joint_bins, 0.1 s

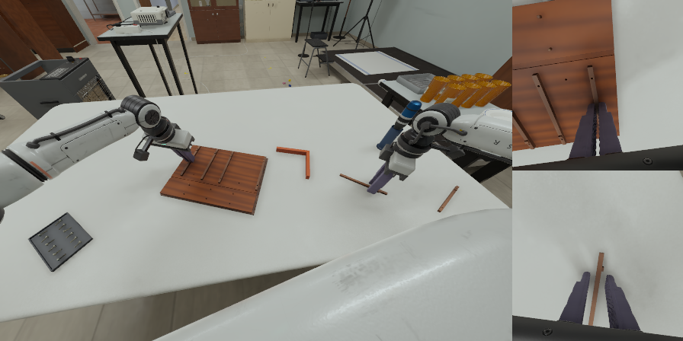R joints 112 99 -124 109 -97 80 154, 317 -511 14, 0 0 -100, -61 79 0, 26. L joints 81 16 -88 64 76 -66 17, 642 55 33, 30 -17 -94, 54 84 2, 5. Torso joints 286. Base. Head -20 50. Camera 142 -26 490, 60 -22 -77, -34 -94 0

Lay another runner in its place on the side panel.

128 128 128 128 128 128 128 8 128 128 128 128 128 128 128 0 128 128 128 128 128 128
